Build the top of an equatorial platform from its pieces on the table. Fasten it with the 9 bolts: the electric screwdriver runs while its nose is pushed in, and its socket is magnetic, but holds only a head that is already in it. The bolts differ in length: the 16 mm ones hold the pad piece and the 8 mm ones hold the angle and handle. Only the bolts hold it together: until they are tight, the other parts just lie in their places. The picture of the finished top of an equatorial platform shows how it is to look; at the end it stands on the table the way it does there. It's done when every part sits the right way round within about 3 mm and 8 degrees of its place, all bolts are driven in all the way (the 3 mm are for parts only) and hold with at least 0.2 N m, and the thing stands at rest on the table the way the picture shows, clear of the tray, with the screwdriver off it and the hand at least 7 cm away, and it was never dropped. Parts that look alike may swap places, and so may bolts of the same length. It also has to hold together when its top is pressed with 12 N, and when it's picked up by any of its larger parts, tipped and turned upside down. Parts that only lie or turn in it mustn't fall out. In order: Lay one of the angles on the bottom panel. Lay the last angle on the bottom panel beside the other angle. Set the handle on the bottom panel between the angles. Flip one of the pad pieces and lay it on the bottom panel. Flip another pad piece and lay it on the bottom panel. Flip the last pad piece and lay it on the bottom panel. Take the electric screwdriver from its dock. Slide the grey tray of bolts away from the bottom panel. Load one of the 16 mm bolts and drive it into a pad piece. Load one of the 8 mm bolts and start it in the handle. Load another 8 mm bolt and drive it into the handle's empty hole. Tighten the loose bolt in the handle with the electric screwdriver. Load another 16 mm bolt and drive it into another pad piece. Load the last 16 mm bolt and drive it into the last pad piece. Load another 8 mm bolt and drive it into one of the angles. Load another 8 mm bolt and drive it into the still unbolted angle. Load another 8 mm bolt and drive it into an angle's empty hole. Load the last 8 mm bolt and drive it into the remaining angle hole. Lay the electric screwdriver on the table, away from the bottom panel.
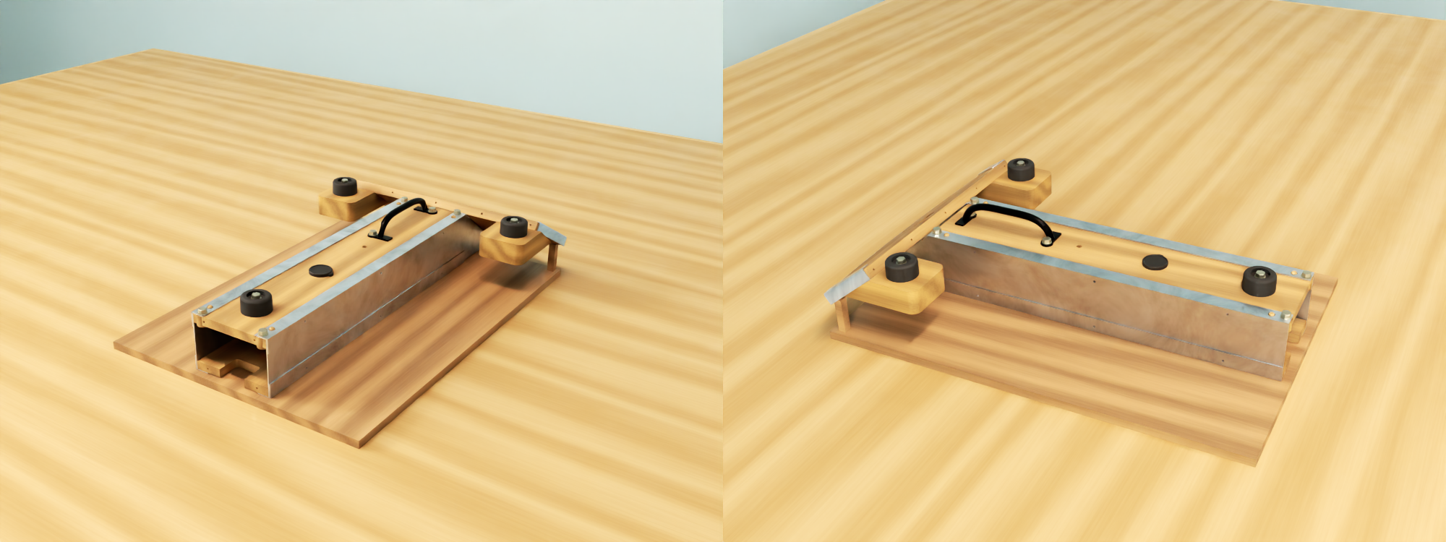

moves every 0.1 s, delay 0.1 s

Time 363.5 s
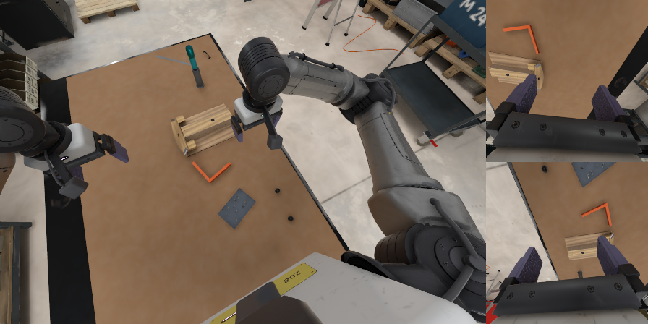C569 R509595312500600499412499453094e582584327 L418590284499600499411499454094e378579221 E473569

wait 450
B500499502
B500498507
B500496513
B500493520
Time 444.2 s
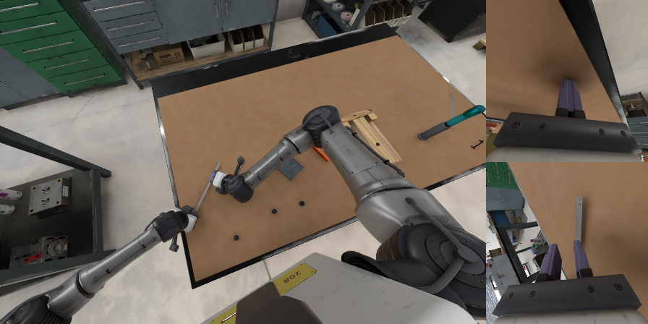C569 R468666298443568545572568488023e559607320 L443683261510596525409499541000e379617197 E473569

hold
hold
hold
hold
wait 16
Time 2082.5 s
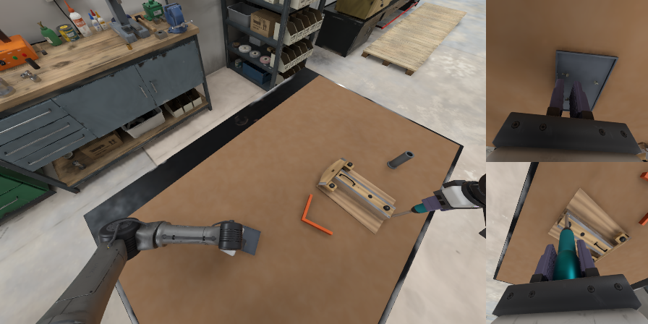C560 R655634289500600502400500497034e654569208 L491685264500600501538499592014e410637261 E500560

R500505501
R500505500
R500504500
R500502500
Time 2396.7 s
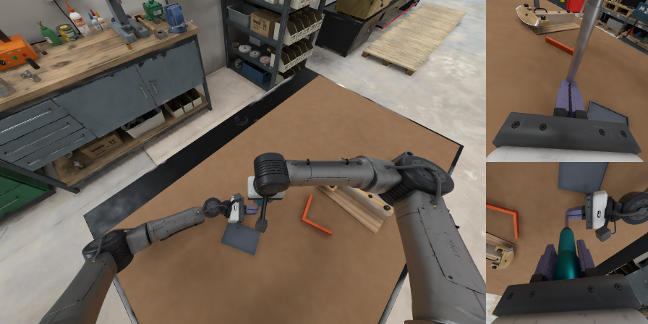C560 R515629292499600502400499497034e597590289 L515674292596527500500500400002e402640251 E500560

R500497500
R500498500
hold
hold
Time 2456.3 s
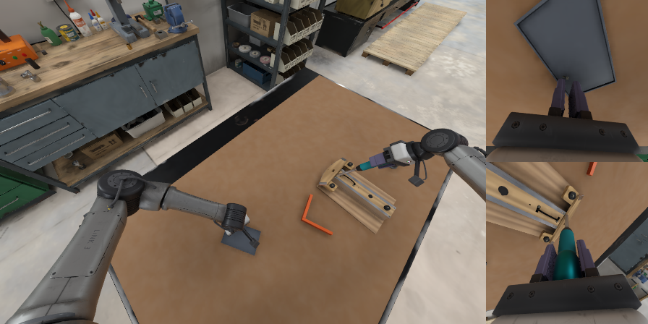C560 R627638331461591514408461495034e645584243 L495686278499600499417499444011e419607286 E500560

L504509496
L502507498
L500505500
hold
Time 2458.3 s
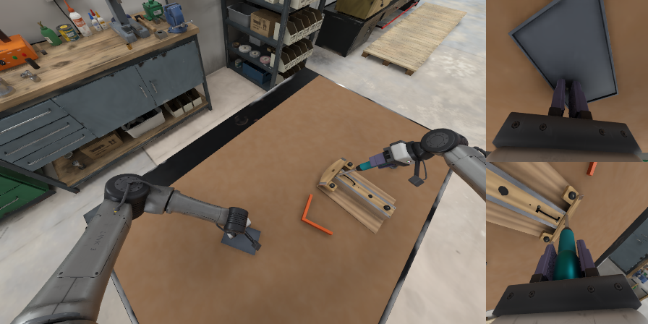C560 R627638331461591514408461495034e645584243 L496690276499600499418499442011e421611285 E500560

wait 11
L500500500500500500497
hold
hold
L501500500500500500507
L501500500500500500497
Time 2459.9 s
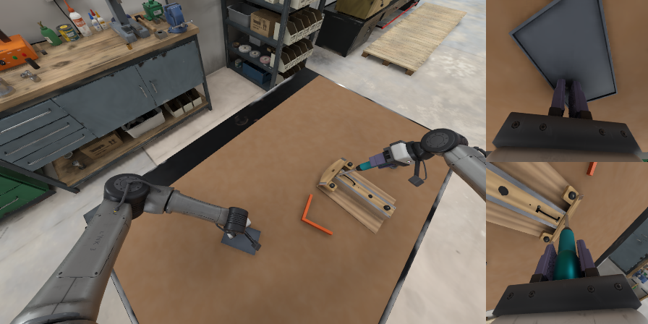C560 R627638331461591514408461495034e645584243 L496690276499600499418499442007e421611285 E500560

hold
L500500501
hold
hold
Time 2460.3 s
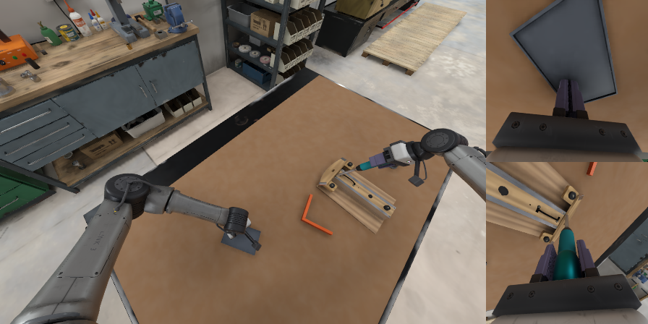C560 R627638331461591514408461495034e645584243 L496690276499600499418499442000e421611285 E500560

hold
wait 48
L500500500500500500514
hold
L500499500
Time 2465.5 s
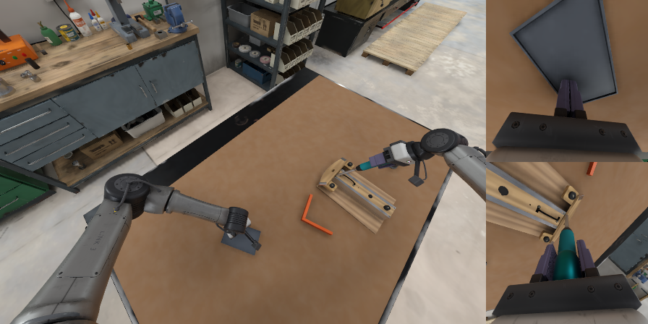C560 R627638331461591514408461495034e645584243 L496690276499600499418499442000e421611285 E500560

L500496501
L500493502
L498492504500501500500
L496492505500503500500
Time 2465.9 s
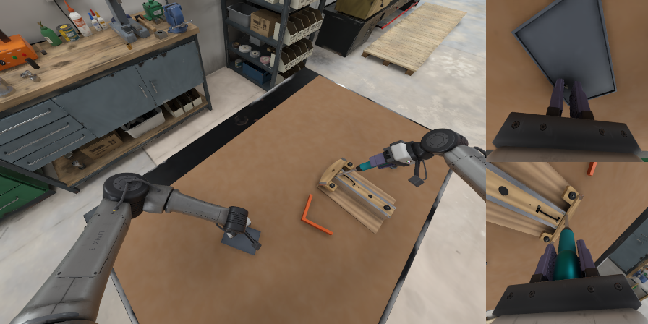C560 R627638331461591514408461495034e645584243 L496688277499600499418499442014e421610285 E500560

L496493505
L498495505500501500500
L499497503500501500500
hold
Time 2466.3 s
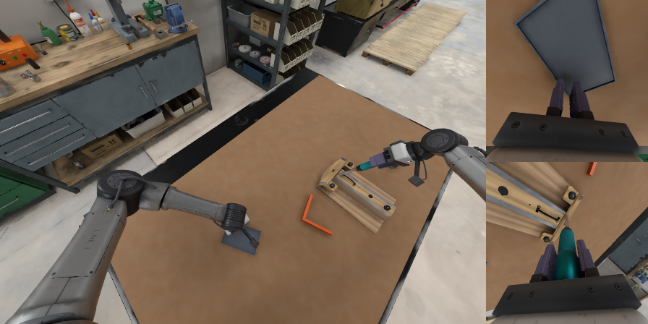C560 R627638331461591514408461495034e645584243 L494685279499600499417499445014e419607286 E500560

hold
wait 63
L501501500500500500497
L501502499500499500507
L502504498500498500500
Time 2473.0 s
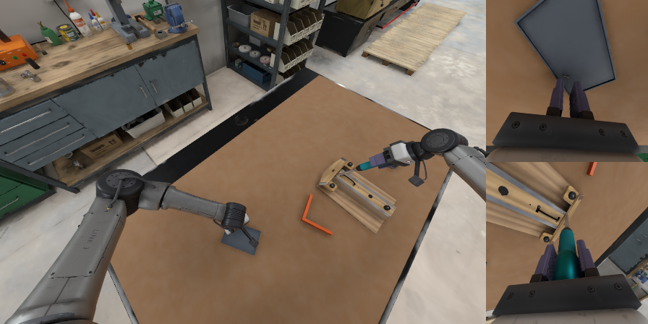C560 R627638331461591514408461495034e645584243 L494685279499600499416499445014e419607286 E500560

L502506497500497500500
L503508496500496500500
L503509496500497500500
L502508498
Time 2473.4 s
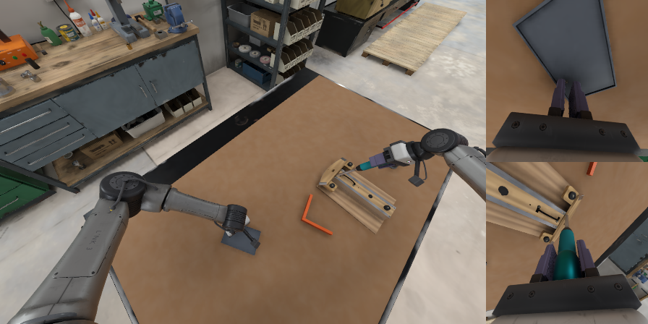C560 R627638331461591514408461495034e645584243 L495688277499600499419499442011e420609285 E500560

L501505500
L500503500
hold
hold
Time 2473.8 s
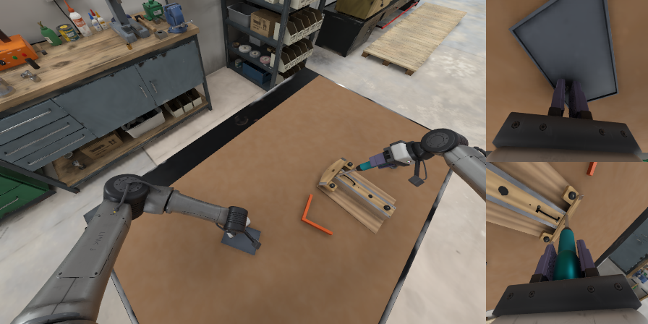C560 R627638331461591514408461495034e645584243 L496690277499600499419499441011e421611285 E500560

hold
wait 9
L500500500500499500497
L500500500500499500507
hold
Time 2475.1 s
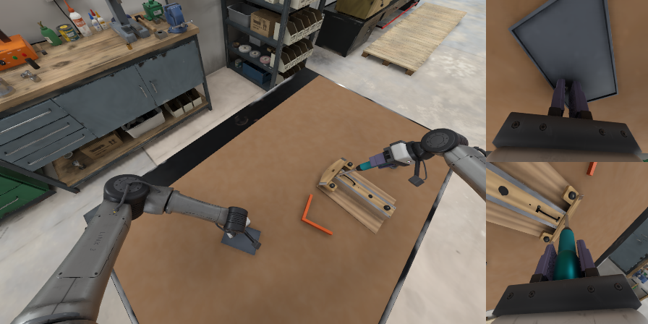C560 R627638331461591514408461495034e645584243 L496690277499600499420499440011e420611285 E500560

hold
L500500501500500500497
L500500501500500500497
hold
hold
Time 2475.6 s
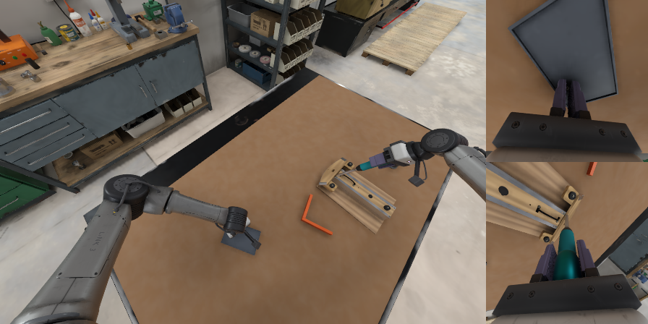C560 R627638331461591514408461495034e645584243 L495690277499600499420499440008e420611285 E500560

L501500500500500500507
L501501500500500500497
L501501500500500500497
L500501500
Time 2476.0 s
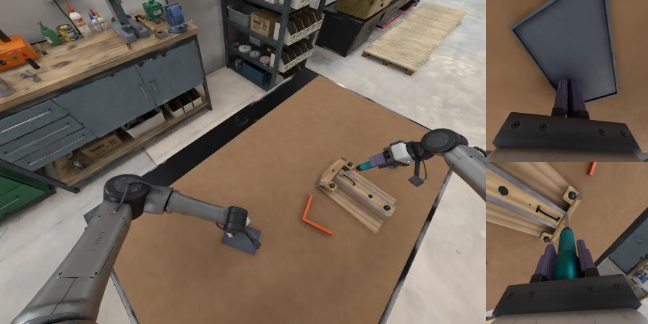C560 R627638331461591514408461495034e645584243 L496690277499600499420499440005e421611285 E500560

hold
L500501500500500500507
L500501500500500500507
hold
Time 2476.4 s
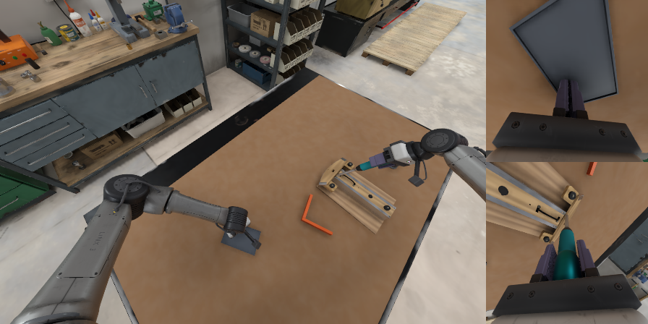C560 R627638331461591514408461495034e645584243 L496690277499600499420499440003e420611285 E500560

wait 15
L500499499
L501496499
L502493501500497500500
L503491503500493500500
L504491504500487500500
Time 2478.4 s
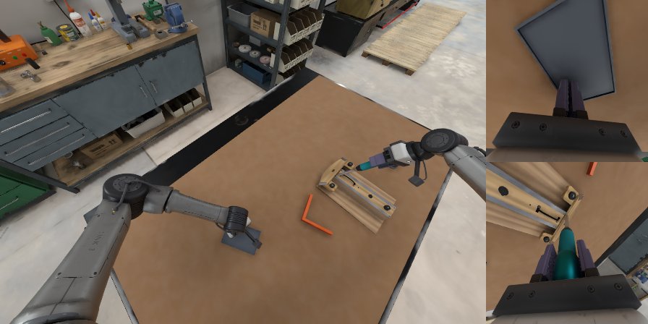C560 R627638331461591514408461495034e645584243 L496688277499600499422499437003e420611285 E500560

L505492504500482500500e502500500
L507495504500477500500
L508498506500474500500
L508500506500471500500
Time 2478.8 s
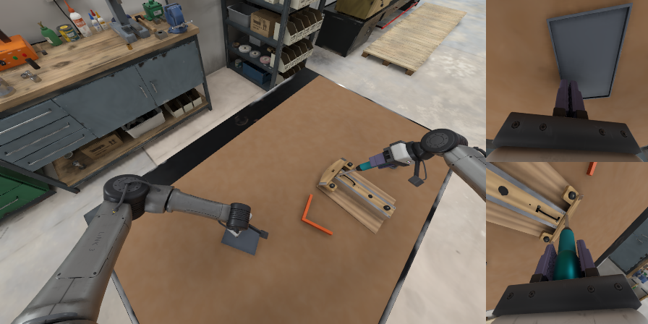C560 R627638331461591514408461495034e645584243 L498685279499600499444499417003e421611285 E500560

L509501506501470500500
L510501506501470500500
L509501506500471500500
L509501506500471500500
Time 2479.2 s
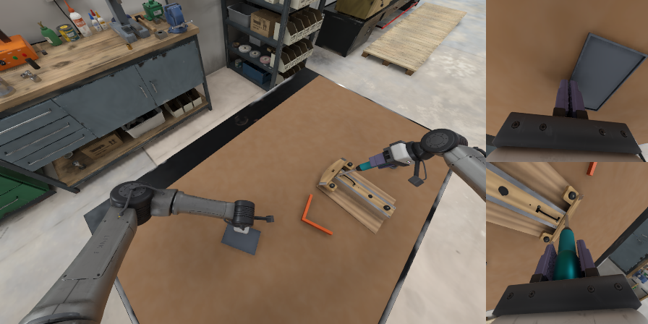C560 R627638331461591514408461495034e645584243 L502686282500600499487499401003e423617282 E500560

L509500506500470500500
L510500506500470500500
L509500506501471500500
L509499507501470500500
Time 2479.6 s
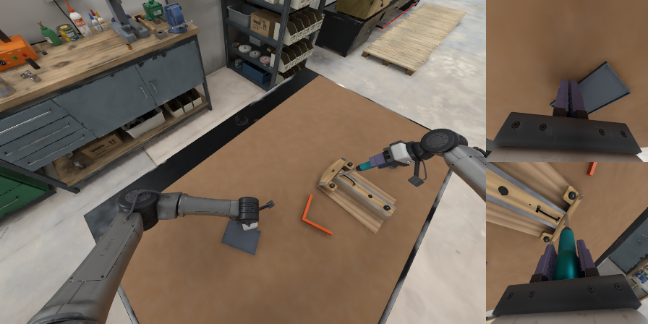C560 R627638331461591514408461495034e645584243 L506686285500600499531499405003e426622280 E500560

L509500507500469500500
L509500507500469500500
L509500506500469500500
L509500505500470500500
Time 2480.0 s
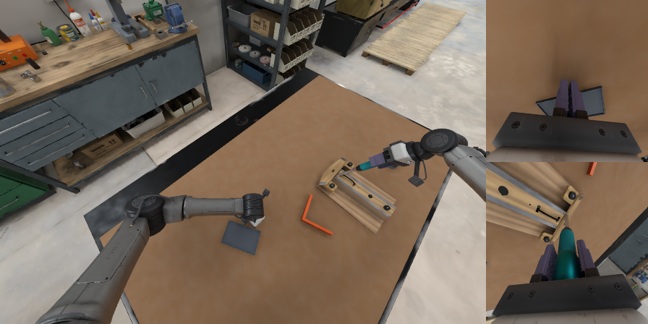C560 R627638331461591514408461495034e645584243 L509686288501600499571499430003e429627277 E500560

L509500505501471500500
L509500506501471500500
L510500506500470500500
L509502506500474500500
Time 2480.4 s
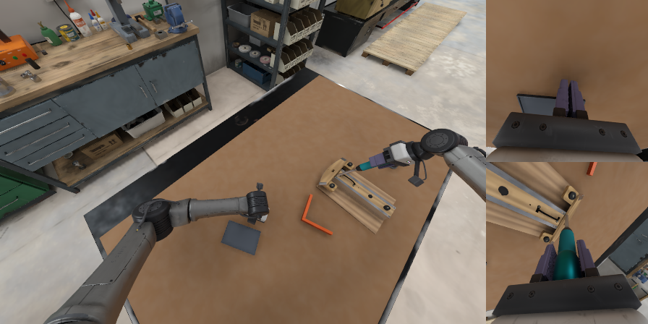C560 R627638331461591514408461495034e645584243 L513686290501600500595499469003e433631274 E500560

L507504505500479500500
L505507503500485500500
L503509501500489500500
L502508500501494500500
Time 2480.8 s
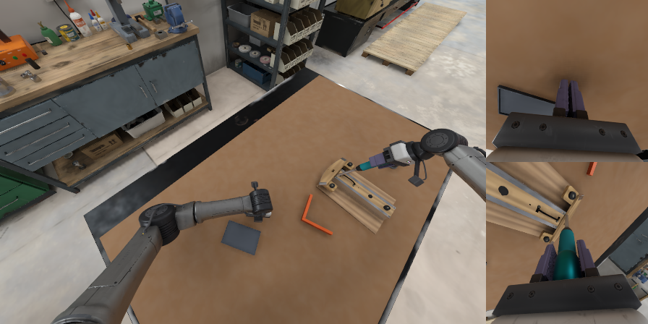C560 R627638331461591514408461495034e645584243 L515688292501600499600499498003e437635271 E500560

L501507501501498500500
L501505501
L500503501
hold
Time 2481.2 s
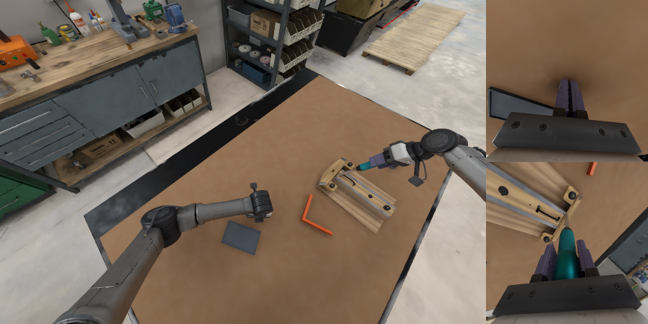C560 R627638331461591514408461495034e645584243 L516691292501600500600499501003e438636270 E500560

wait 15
L501500500500500500515
L501500500500500500507
hold
hold
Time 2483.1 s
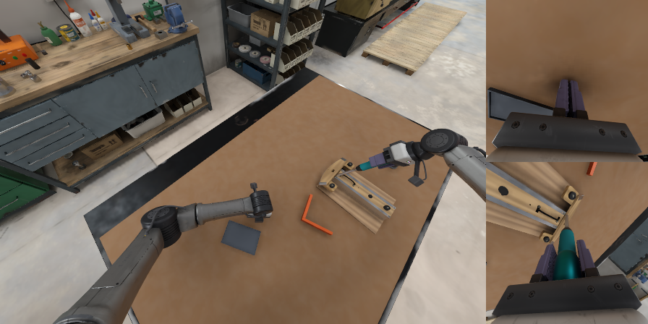C560 R627638331461591514408461495034e645584243 L516691292501600500600499501005e438636270 E500560

hold
L500500500500500500497
hold
hold
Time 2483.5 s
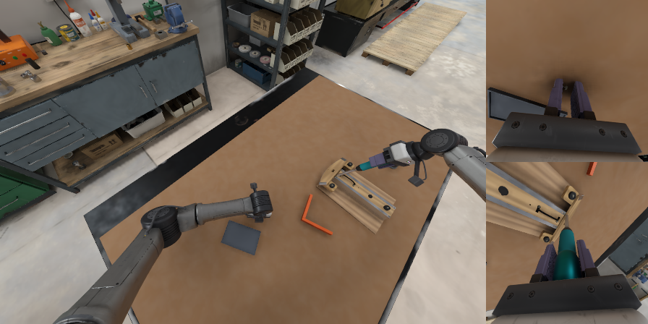C560 R627638331461591514408461495034e645584243 L516691292501600500600499501016e438636270 E500560

hold
hold
hold
hold
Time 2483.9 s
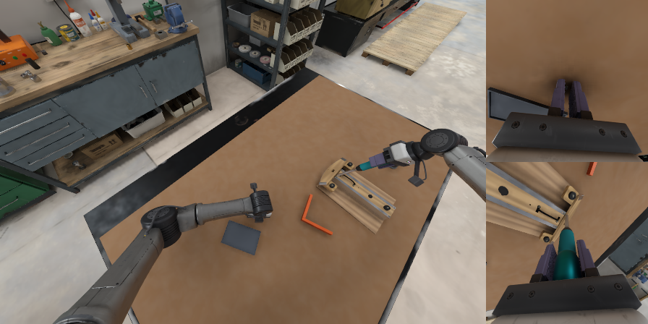C560 R627638331461591514408461495034e645584243 L516691292501600500600499501015e438636270 E500560

L500500501500500500497
L500499501
L500498500500501500500
L499496500500506500514
L498495500500514500504
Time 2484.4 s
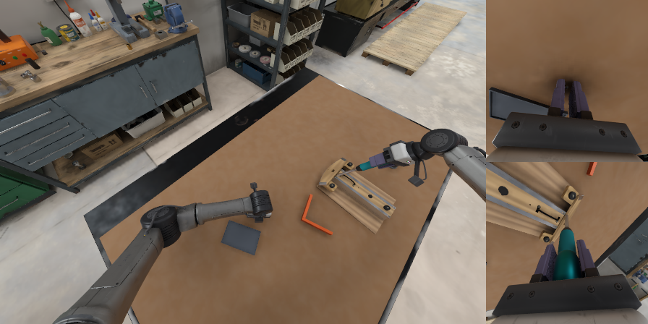C560 R627638331461591514408461495034e645584243 L516690292501600500600499499012e438636270 E500560

L497495500500524500500
L496497500499532500500
L495500501499535500500
L495500501500536500497
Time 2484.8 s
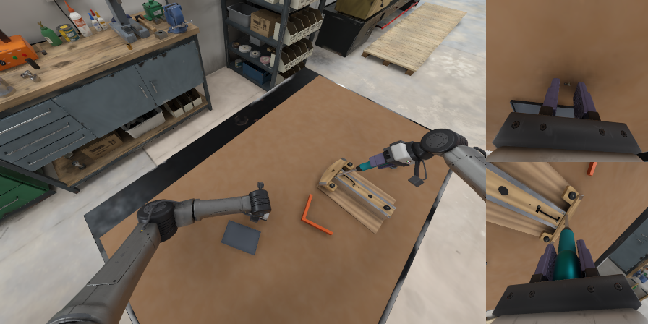C560 R627638331461591514408461495034e645584243 L514689292501600499592499461022e436632274 E500560

L496500500500536499500
L496499500500536500500
L495499501500536500497
L495500501500537500497
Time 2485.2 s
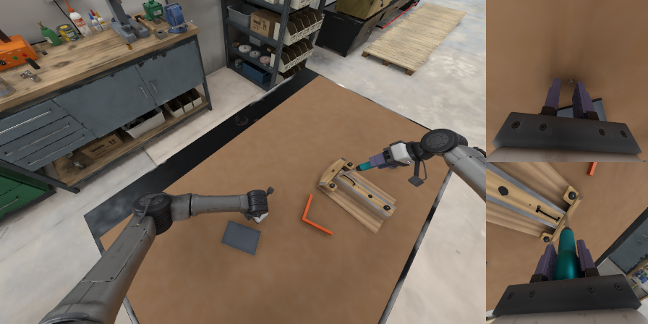C560 R627638331461591514408461495034e645584243 L513689292500600499558499418024e434626278 E500560

L495500501500536500500
L496499501500532500500
L497499500499523500500
L498500500499514500500
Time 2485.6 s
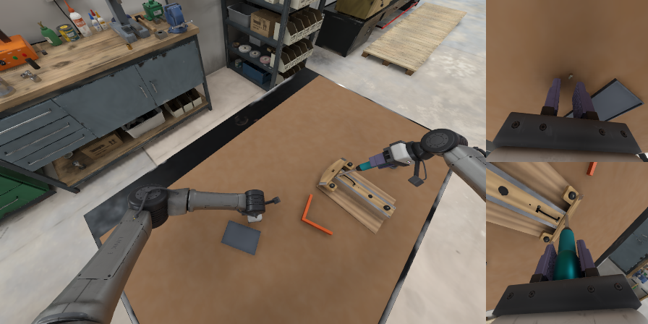C560 R627638331461591514408461495034e645584243 L511689292500600499511499401024e433621282 E500560

L499500500500507500500
L500500500500502500497
hold
L501500500
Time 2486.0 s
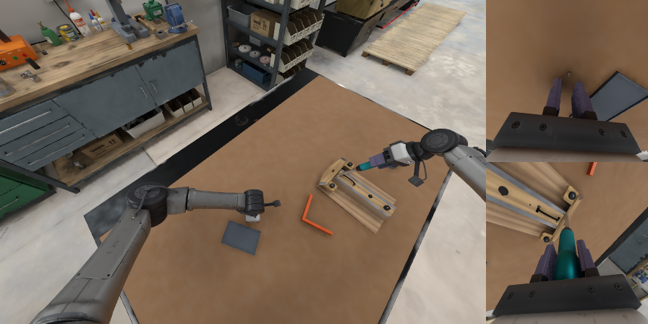C560 R627638331461591514408461495034e645584243 L510689292500600499501499400021e432620282 E500560

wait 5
L500500500500500500503
hold
hold
hold
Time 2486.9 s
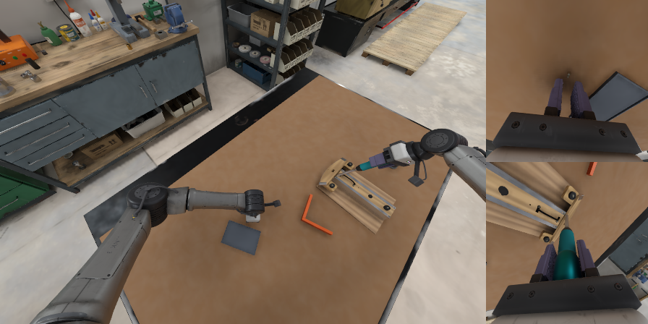C560 R627638331461591514408461495034e645584243 L511689292500600499502499400018e432620282 E500560

L500499500500500500497
hold
L501500501
hold
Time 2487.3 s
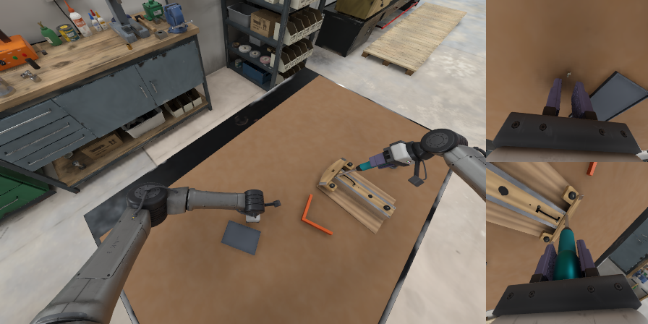C560 R627638331461591514408461495034e645584243 L511689292500600499502499400021e432620282 E500560

hold
L500500500
hold
hold
L500500500500500500503
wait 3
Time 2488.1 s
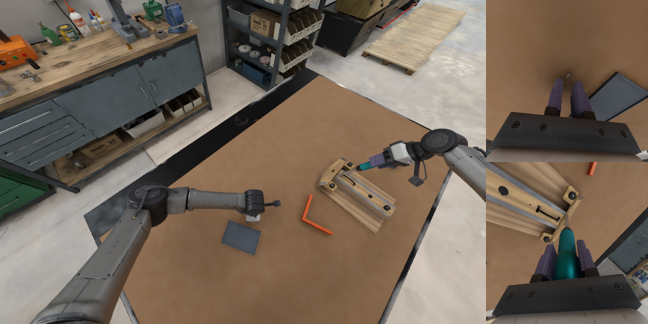C560 R627638331461591514408461495034e645584243 L511689292500600499502499400018e432620282 E500560

L500500500500500500497
hold
hold
hold
hold
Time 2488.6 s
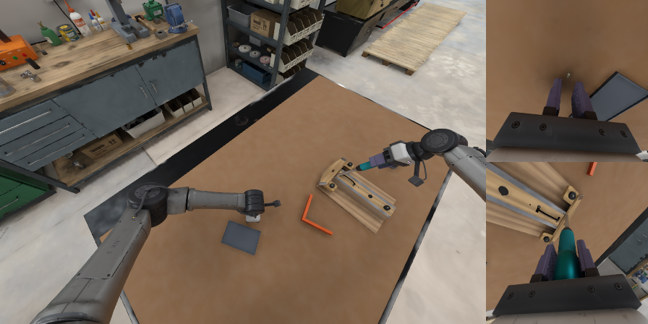C560 R627638331461591514408461495034e645584243 L511689292500600499502499400018e432620282 E500560

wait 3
L501499501500500500503
hold
hold
L500500500
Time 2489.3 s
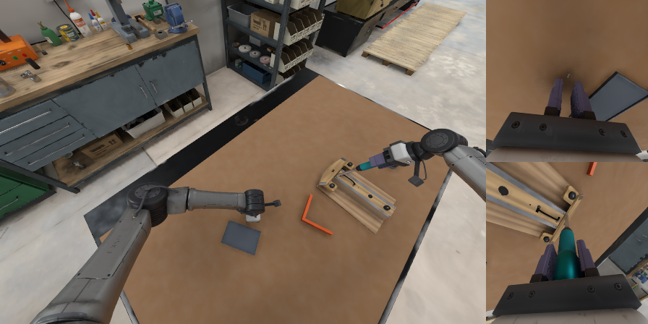C560 R627638331461591514408461495034e645584243 L511689292500600499502499400020e432620282 E500560

L500500500500500500497
hold
hold
hold
hold
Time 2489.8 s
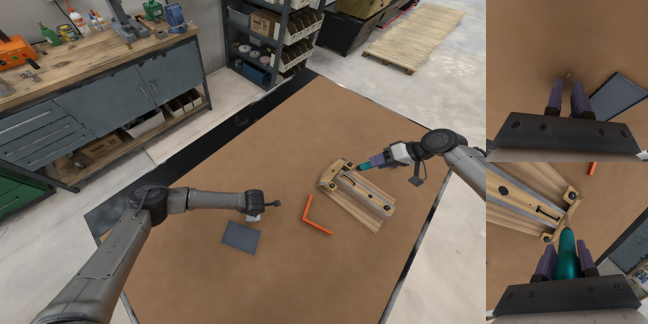C560 R627638331461591514408461495034e645584243 L511689292500600499502499400018e432620282 E500560

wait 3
L500501500500500500497
L500502501
L500503501
L501504501
L501506501
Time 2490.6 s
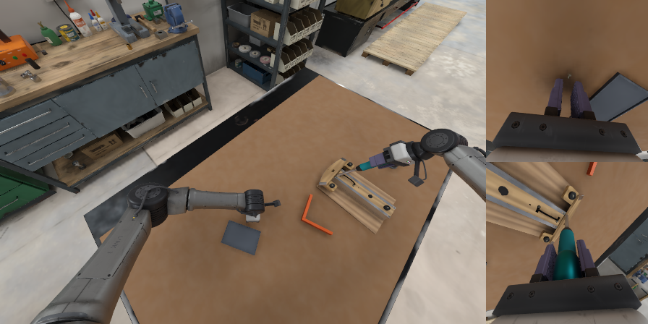C560 R627638331461591514408461495034e645584243 L511690292500600498502498400015e433620282 E500560

L501506501501500500497
L500506500
L500505500500500500500
hold
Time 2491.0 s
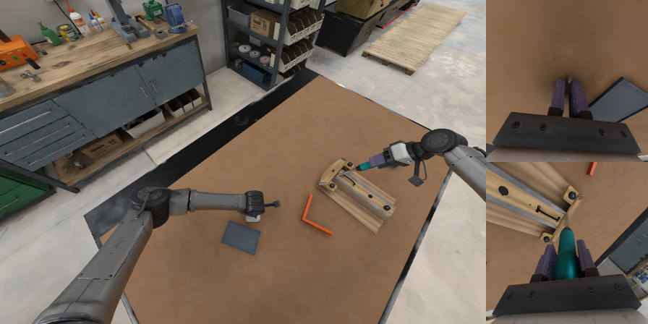C560 R627638331461591514408461495034e645584243 L511692293500600499502499400012e433621282 E500560

L501502501
hold
L501502501500500500503
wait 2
L501502500
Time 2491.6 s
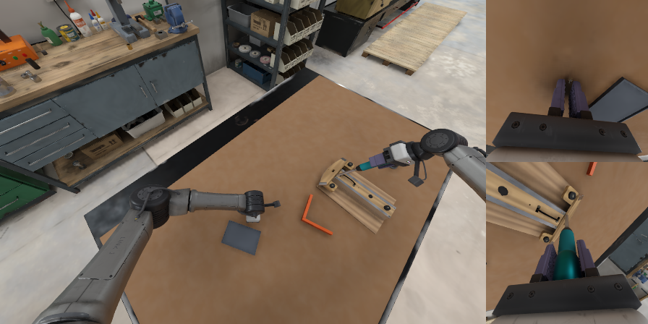C560 R627638331461591514408461495034e645584243 L511692293500600499501499400011e434621281 E500560

L501502500500500500503
L501502501500500500497
hold
L501502501500500500497
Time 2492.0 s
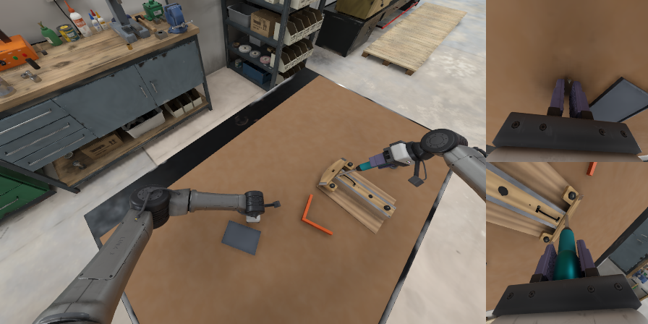C560 R627638331461591514408461495034e645584243 L511692292500600499501499400013e433621281 E500560

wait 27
L501502500500500500491
hold
hold
hold
hold
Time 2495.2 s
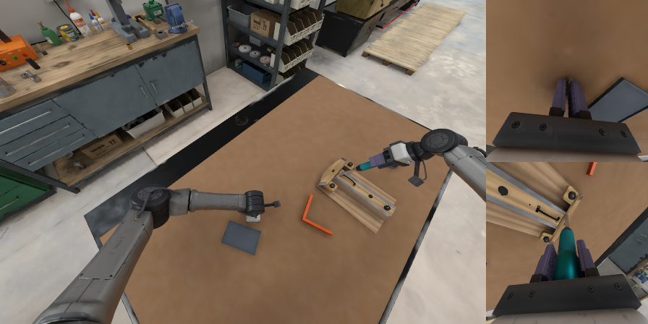C560 R627638331461591514408461495034e645584243 L511692293500600499501499400009e434621281 E500560

hold
hold
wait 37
R500498500 L500501499
R500496499 L501498499
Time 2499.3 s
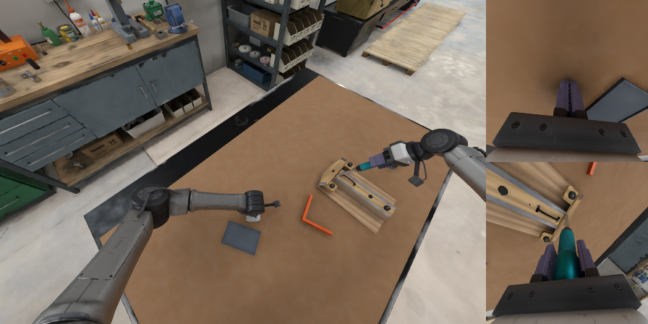C560 R627638331461591514408461495034e645584243 L511692293500600499501499400002e434621281 E500560

R498493498 L501495498500500499500
R494490498500500499500 L501491499500500497500
R486488497 L500488500500500494500
R477487494499500498500 L499487501500500489500
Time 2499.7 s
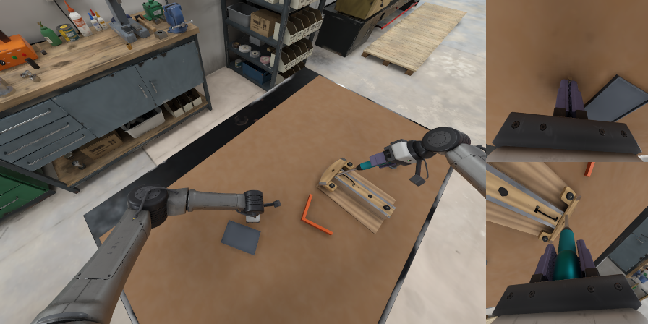C560 R625635330462591514408462495034e646583242 L511689292503600499501499400002e432621282 E500560

R468488491498500497500 L500488500500500483500
R460489487498499497500 L500490500500500479500
R456491485499499496500 L500492500500500476500
R456492485499500496500 L500493500500500473500
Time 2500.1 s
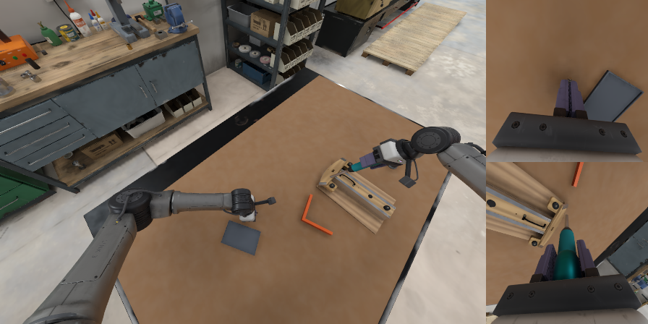C560 R610630325466593512406467496034e647582240 L511684292530596499501499400002e421621279 E500560

R455492485498500496500e498496506 L500493500499500472500e465508480
R454492486498500496500 L499493500499500472500
R454491487499500496500 L499493501500500472500
R455492485498500496500 L498493500500500472500
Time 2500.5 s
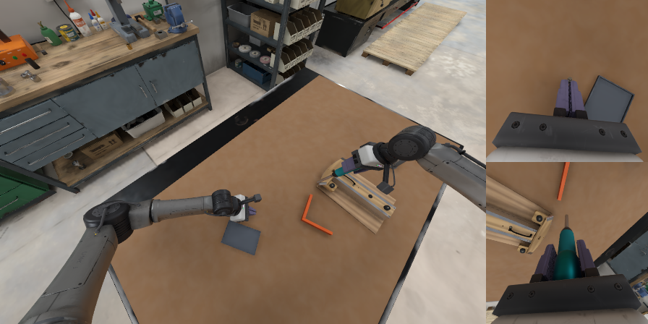C560 R590627318473596510404473496034e646580242 L511681292566575499500498400002e406625270 E500560

R456492485498499496500 L498493500500500474500
R457491487499499496500 L500493501500499476500e490523470
R459490488499500496500 L502492501500499478500
R460491486498500496500 L505492498500500481500
